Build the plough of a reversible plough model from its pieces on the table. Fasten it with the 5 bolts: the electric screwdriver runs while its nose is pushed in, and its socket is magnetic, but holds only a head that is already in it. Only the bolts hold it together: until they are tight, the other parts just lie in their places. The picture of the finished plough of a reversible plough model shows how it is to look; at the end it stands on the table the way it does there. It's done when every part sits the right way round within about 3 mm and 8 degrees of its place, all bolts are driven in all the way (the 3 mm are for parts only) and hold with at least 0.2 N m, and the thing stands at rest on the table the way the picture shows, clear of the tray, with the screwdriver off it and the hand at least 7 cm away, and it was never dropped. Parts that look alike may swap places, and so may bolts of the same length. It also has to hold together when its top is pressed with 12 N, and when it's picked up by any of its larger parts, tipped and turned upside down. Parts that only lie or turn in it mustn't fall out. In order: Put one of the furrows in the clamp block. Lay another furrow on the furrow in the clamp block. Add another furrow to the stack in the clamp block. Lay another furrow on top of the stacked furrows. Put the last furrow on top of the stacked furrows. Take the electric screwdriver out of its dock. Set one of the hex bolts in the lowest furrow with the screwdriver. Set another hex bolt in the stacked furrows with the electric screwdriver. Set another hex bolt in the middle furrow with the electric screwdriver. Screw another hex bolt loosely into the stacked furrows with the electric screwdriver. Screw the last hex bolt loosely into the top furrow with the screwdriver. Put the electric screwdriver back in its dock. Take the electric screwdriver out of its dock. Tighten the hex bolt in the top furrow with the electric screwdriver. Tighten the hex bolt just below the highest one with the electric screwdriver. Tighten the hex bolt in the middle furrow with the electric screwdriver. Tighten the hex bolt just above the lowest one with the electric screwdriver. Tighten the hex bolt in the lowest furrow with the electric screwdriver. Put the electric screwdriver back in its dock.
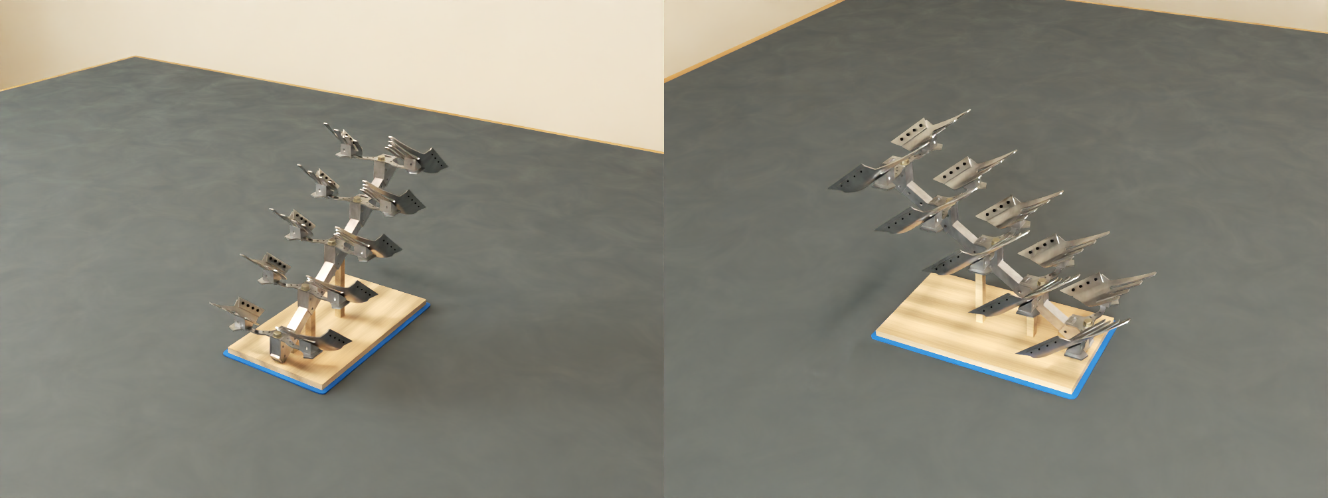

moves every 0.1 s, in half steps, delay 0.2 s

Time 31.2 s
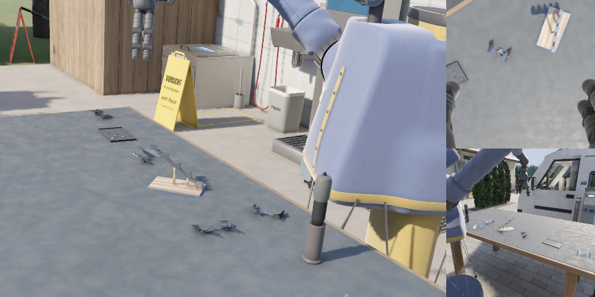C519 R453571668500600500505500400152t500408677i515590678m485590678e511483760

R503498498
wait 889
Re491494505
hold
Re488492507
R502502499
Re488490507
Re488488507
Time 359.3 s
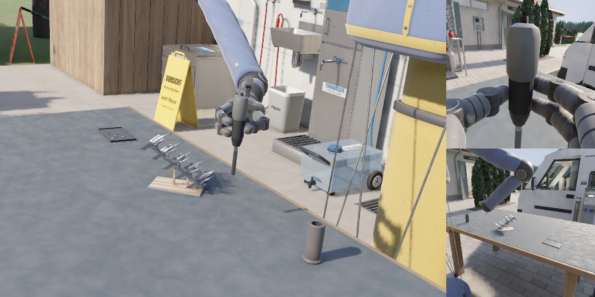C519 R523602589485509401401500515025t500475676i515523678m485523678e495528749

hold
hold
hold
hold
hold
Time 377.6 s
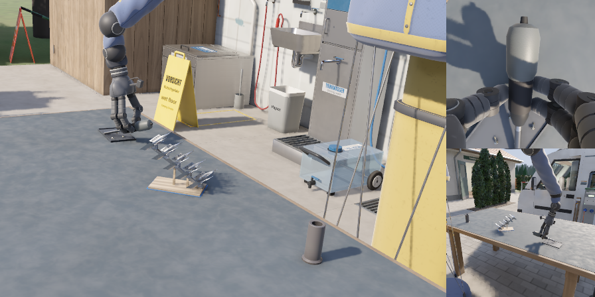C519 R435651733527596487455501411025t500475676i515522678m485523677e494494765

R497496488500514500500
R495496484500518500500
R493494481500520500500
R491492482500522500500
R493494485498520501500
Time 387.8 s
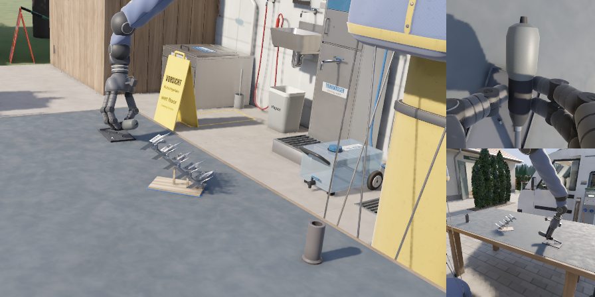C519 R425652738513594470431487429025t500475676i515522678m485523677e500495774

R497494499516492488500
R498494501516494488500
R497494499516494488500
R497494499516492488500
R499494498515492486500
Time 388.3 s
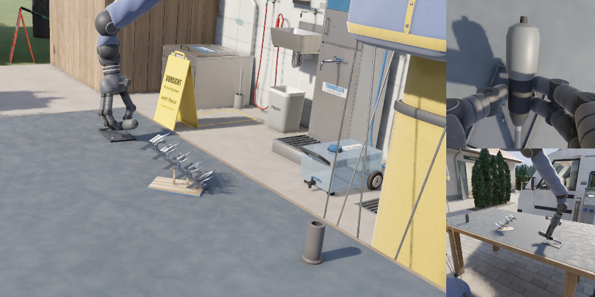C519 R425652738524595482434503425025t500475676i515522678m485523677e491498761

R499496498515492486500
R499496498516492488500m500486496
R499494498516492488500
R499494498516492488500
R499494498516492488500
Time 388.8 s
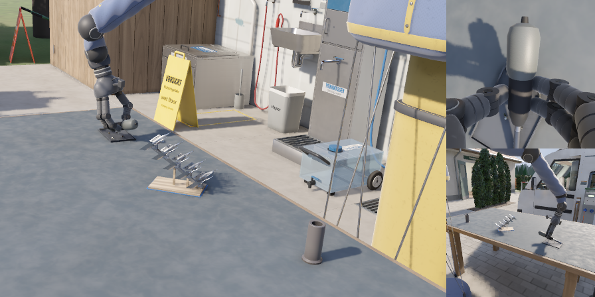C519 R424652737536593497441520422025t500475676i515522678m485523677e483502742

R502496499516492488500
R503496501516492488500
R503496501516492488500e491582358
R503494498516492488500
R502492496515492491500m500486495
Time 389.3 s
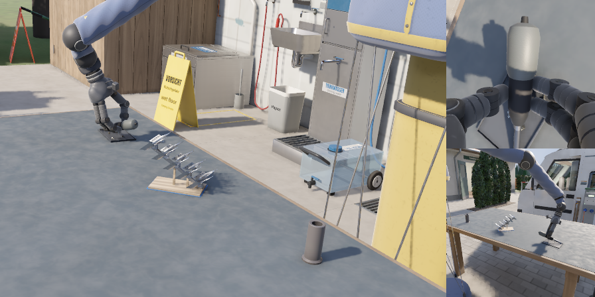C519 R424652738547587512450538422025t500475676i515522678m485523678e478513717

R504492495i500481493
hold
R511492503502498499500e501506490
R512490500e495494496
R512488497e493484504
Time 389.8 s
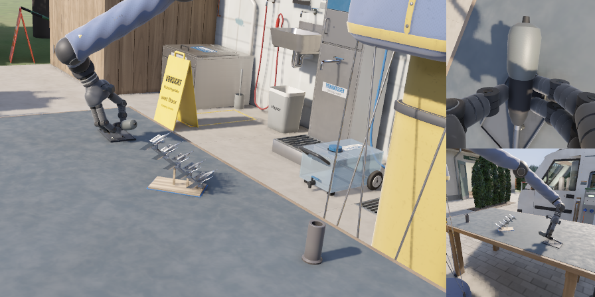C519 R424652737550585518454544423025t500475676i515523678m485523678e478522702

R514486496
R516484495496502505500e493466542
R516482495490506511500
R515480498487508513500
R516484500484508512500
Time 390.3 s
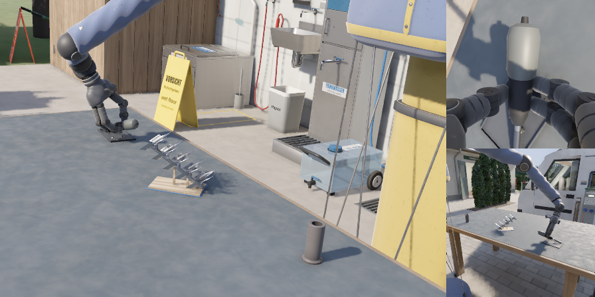C519 R425651736547587515451540422025t500475676i515522678m485523678e476509717

R515488498482508513500
R511488496482508513500
R511490496482508513500
R512492497482510513500
R513492502482510513500
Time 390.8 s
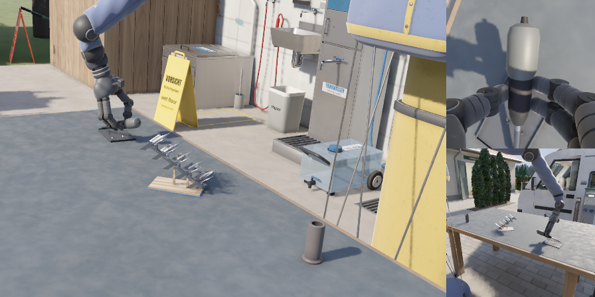C519 R427649734537593499442522421025t500475676i515522678m485523678e482497744

R512490500482508513500
R512490500483508515500
R511492498485508514500
R509492499489506509500
hold
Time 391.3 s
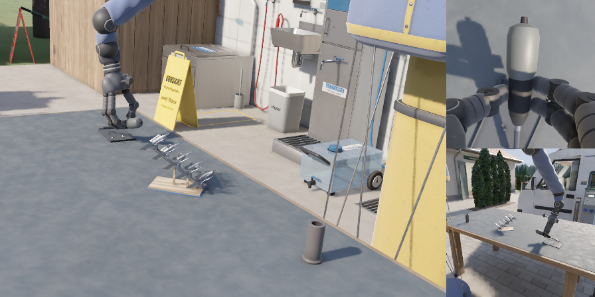C519 R429649734524596484435503424025t500475676i515522678m485523678e493492765

hold
hold
hold
hold
hold
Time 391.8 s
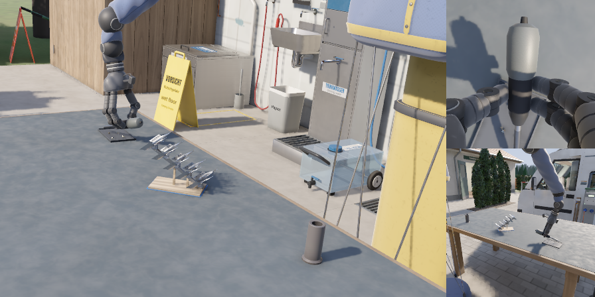C519 R430649733522596481434501425025t500475676i515522678m485523678e494492767

hold
hold
hold
hold
hold
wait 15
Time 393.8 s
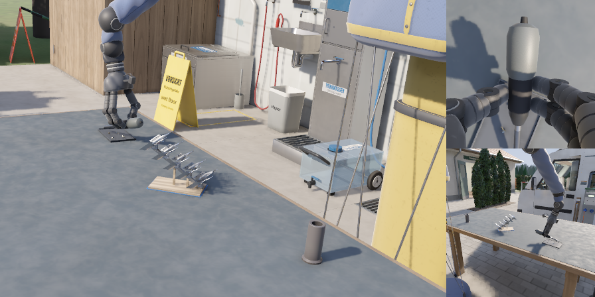C519 R430649733522596481434501425025t500475676i515522678m485523678e494492767

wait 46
R505488497
R506476491500504500500
R510470470503514501500m500487496
R519474435507530500500
R526480405510542501500
R530484391511550503500
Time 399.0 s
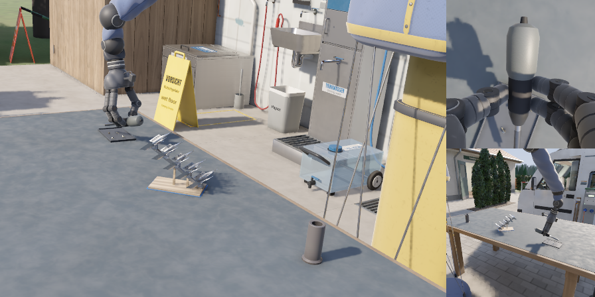C519 R431644726520596481425503434025t500475676i515522678m485523678e496490770

R527484390509554504500
R523482395508554505500e493506488
R522482400507554503500
R519482407505556504500
R520480413502554503500
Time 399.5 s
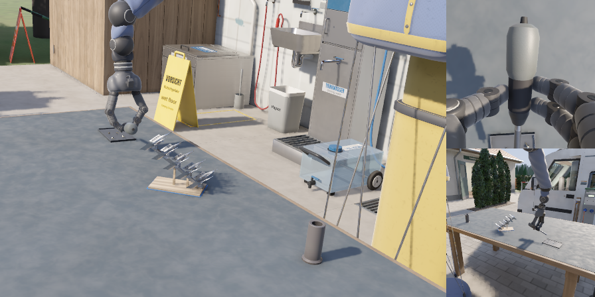C519 R437642700509598484404504473025t500475676i515522678m485523678e496491770

R521474419498550504500
R528466427491544505500
R541456433483536506500e518490526
R552446438472526508500
R562438444462514511500
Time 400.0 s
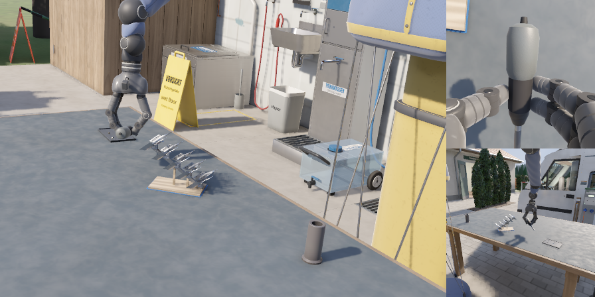C519 R442636678497598481402500519025t500475676i515522678m485523678e498491771

R572436449456506512500
R579434452452502513500
R581436456447498513500
R583440459447498513500
R583444464448498515500
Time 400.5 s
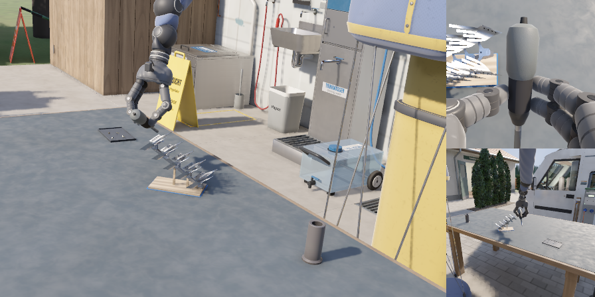C519 R462618660483581444404500529025t500475676i515522678m485523678e513484790

R585448467448500515500
R587452471448500515500
R588458472448498518500
R587464473448498518500
R585470474448500515500e481566472
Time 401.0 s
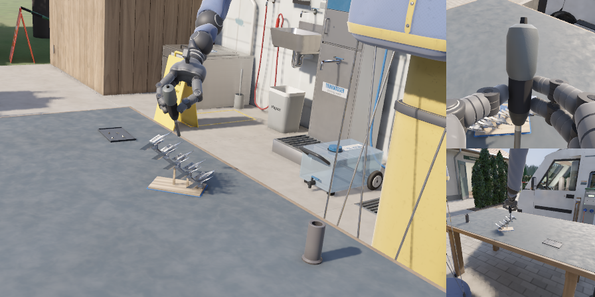C519 R484605649475546415404501529025t500475676i515522678m485523678e521484796

R579486476453500515500
R566508479462500514500
R552532485471500510500
R533546489481500507500
R520550495490500503500
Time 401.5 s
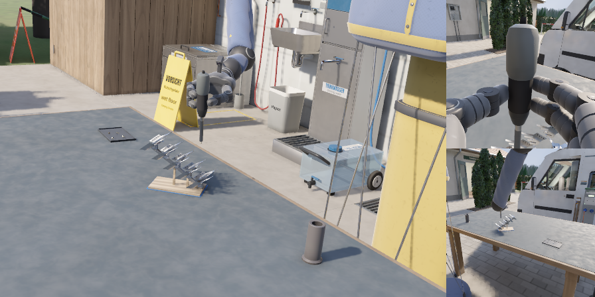C519 R502603643471509405404501529025t500475676i515522678m485523678e516505787

R511540498
R504524500
R503508498
R503500498
hold
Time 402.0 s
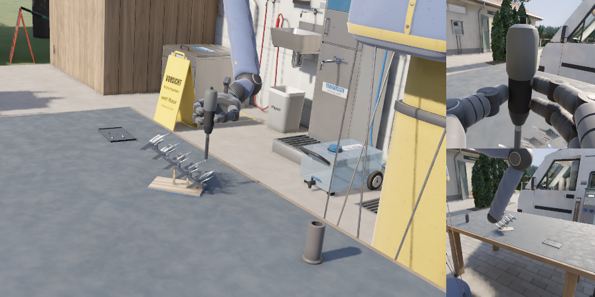C519 R505613642471504404404501529025t500475676i515522678m485523678e515516781

hold
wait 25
Rm500486495
R501496495
R498496480
R494502471
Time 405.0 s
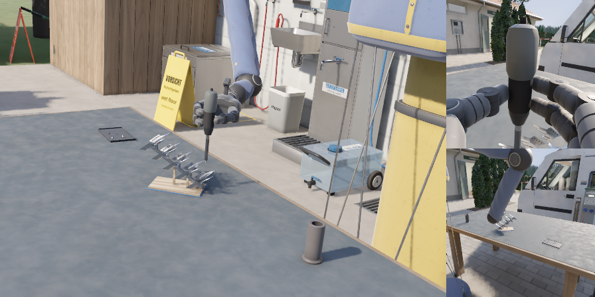C519 R504613642471505404404501529025t500475676i515522678m485523678e515516781

R496524474i500482493
R500540484e493538469
R501538495
R501526497
R503512501
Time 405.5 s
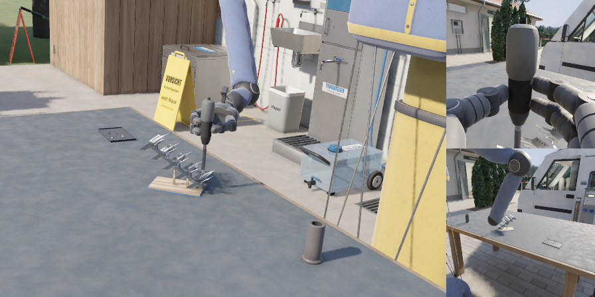C519 R503621637472504404404501529025t500475676i515522678m485523678e513523775

hold
hold
hold
hold
hold
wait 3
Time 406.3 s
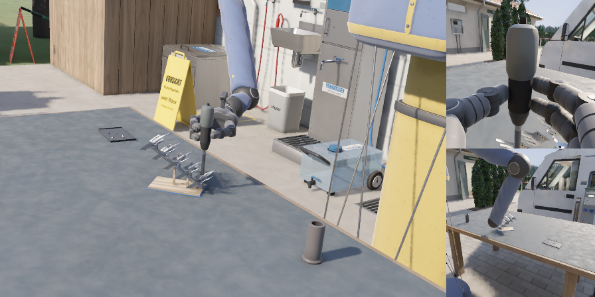C519 R503623637471505404404501529025t500475676i515522678m485523678e513525775

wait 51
R502498499
R503502501
R503504501
R503506501
R503506501
R503506501
R503504498
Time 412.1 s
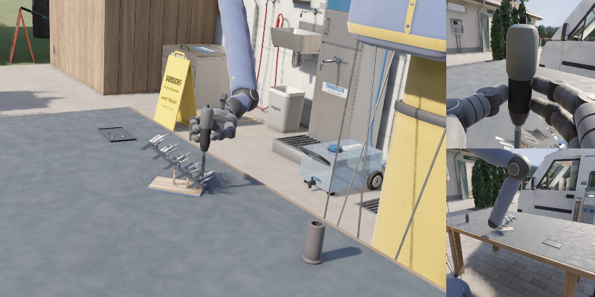C519 R503625637471505404404501529025t500475676i515522678m485523678e514526774

R503502498
R502500499
R501498497
R501498497
R502500499
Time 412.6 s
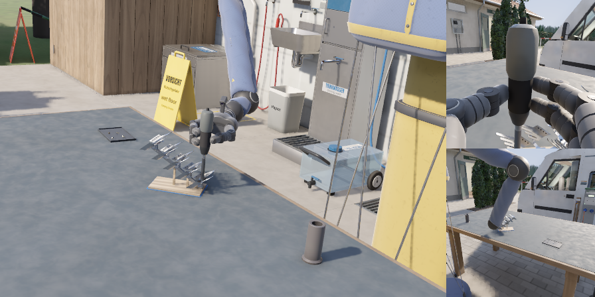C519 R503626637471505404404501529025t500475676i515522678m485523678e514527773

R504500500
R504500500
R502502499
R502502499
hold
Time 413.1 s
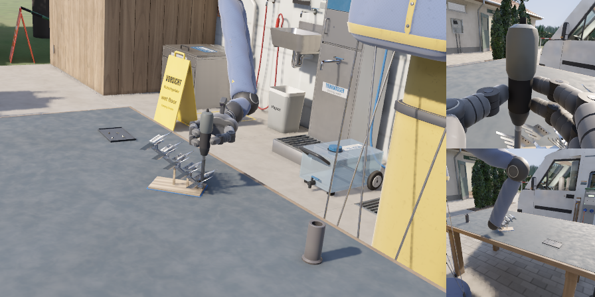C519 R503627637471504404404501529025t500475676i515522678m485523677e514528773

R503500498
hold
hold
hold
hold
hold
hold
hold
hold
hold
hold
hold
hold
Rm500487496
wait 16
R504502502
hold
R505504501
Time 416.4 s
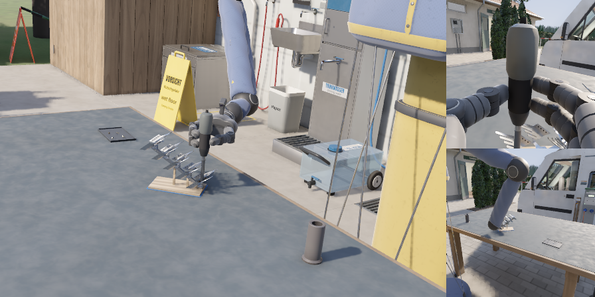C519 R503628637471504404404501529025t500475676i515522678m485523677e514529772

R504506500
hold
R504504500
hold
hold
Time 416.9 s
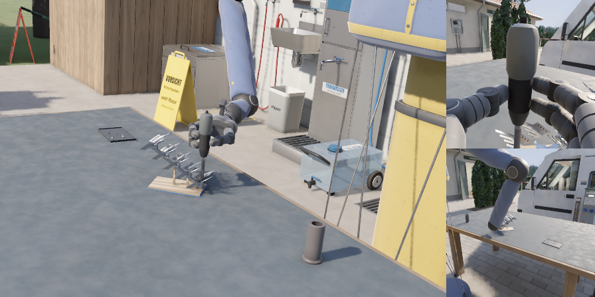C519 R503628637471504404404501529025t500475676i515522678m485523678e514529772

hold
hold
hold
hold
R505498501
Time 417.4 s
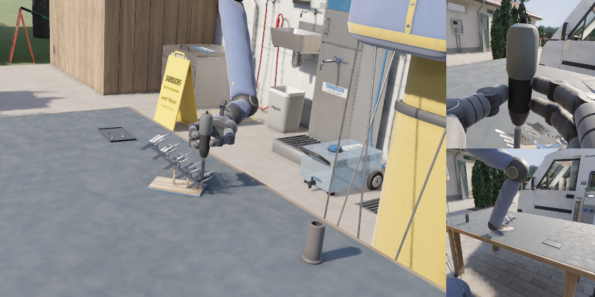C519 R503628637471504404404501529025t500475676i515522678m485523678e514529772

R505496501
hold
hold
Ri500483494
hold
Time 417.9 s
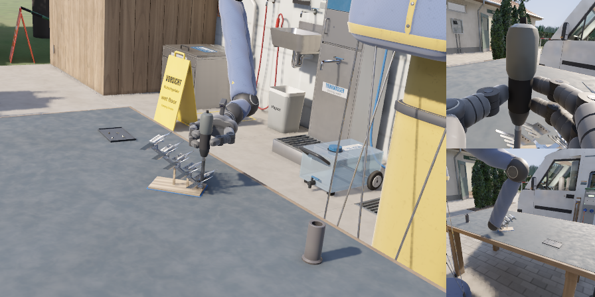C519 R503628637471504404404501529025t500475676i515522678m485523678e514529773

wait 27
R504500500501500502500
R515500498502500511500
R527500495503500521500
R534502494505500527500e500518488
R536506494507500531500
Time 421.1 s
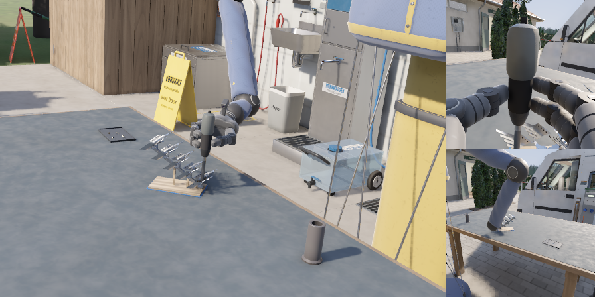C519 R505628636471503404405493529025t500475676i515522678m485523678e515530772

R534506494507500531500
R535508495506500529500
R532508495505500527500
R525508494505500523500
R514504496503500512500
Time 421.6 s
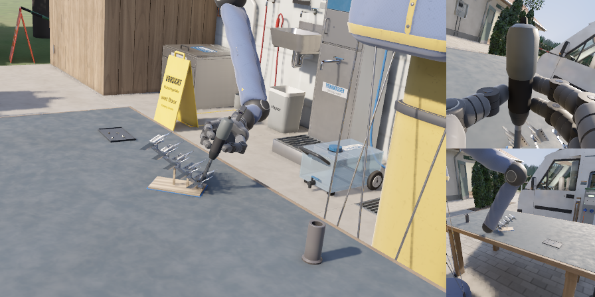C519 R514630635470501404410466528025t500475676i515522678m485523678e515536769

hold
R504496500
R506492499
R507488500
R509482499
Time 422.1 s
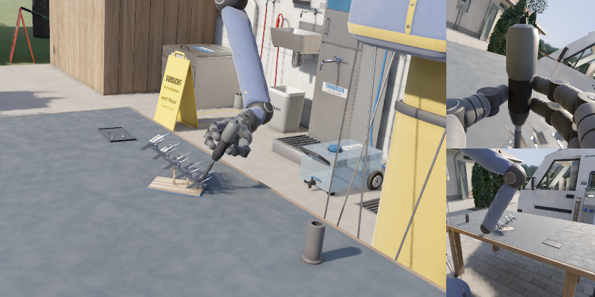C519 R515630634470500404412461527025t500475676i515522678m485523678e516537769

R512476497
R514474496
R508482498
R504492500e495496496
hold
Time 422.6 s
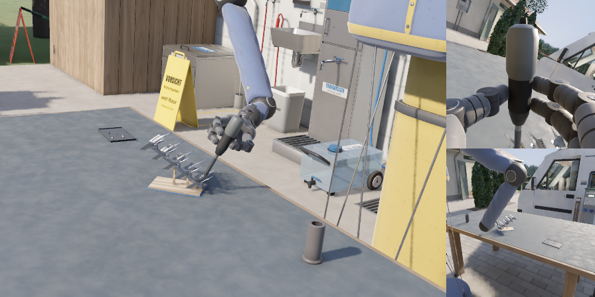C519 R517625634470500405412461527025t500475676i515522678m485523678e516534771

hold
hold
hold
hold
hold
R502496499
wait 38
Rt500522491
hold
hold
hold
hold
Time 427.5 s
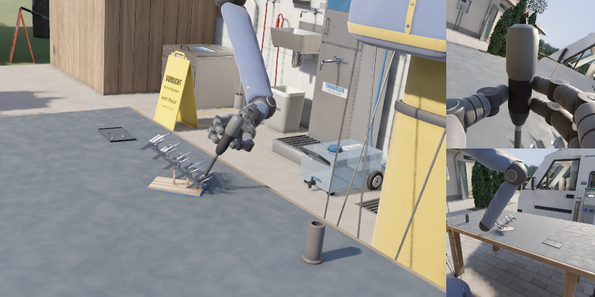C519 R517625634470500404412461527025t500475676i515522678m485523678e515534770

hold
hold
hold
hold
hold
hold
hold
hold
Rm500486495
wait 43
R502488499
R502474499
R500454500
R499432503501500502500
R490418511504500500500
R475414520511498498500e494396555
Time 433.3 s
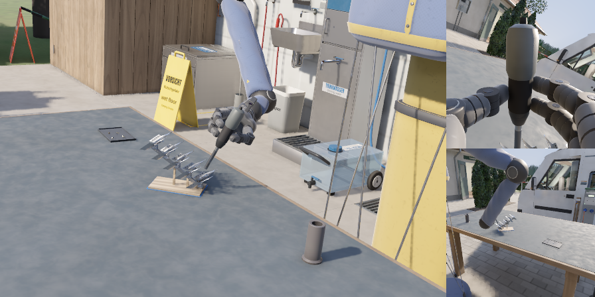C519 R517616634470501405412460527025t500475676i515522678m485523678e515527774

R457428533518496499500
R442454544524496497500
R433474552527494495500
R431488556527494495500
R431496556529494494500
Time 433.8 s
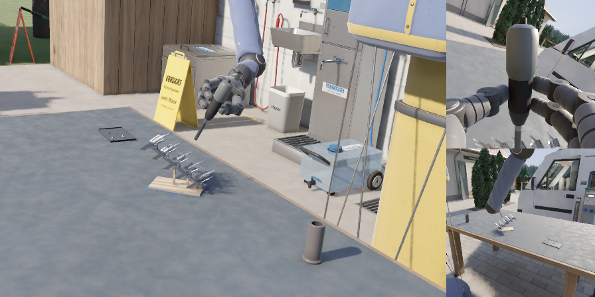C519 R502602646473521406410459516025t500475676i515522678m485523678e517498790

R431498556529494494500
R431498556529494494500
R431498556529494494500
R431500556529494494500
R433502555529494494500
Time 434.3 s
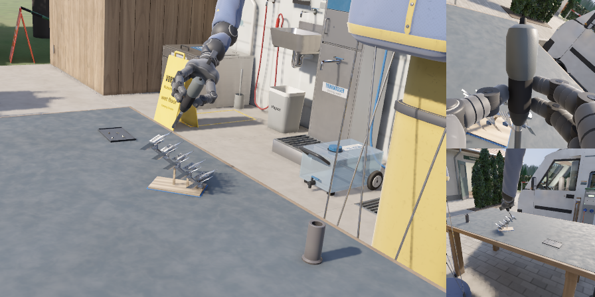C519 R484603660479544413408461502025t500475676i515522678m485523678e525478800

R433504555529492494500
R432506557529492494500
R432508557528492492500
R433508559528492492500
R433508559527492495500
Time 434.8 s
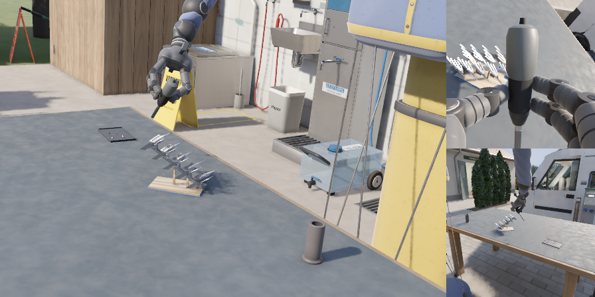C519 R466607677489567426406469486025t500475676i515522678m485523678e528472802

R435510558528492492500
R435510558528492492500
R435510558528490492500
R436512560528490492500
R435512563528490492500e446524453
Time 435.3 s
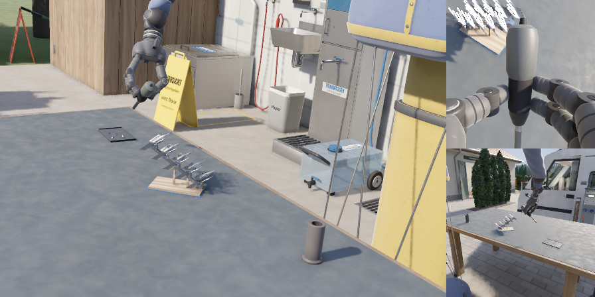C519 R447611695499583445406481473025t500475676i515522678m485523678e522476798

R437516562527490491500
R431522567529490490500
R444542557525490492500
R463570539520492495500
R480588521512496497500
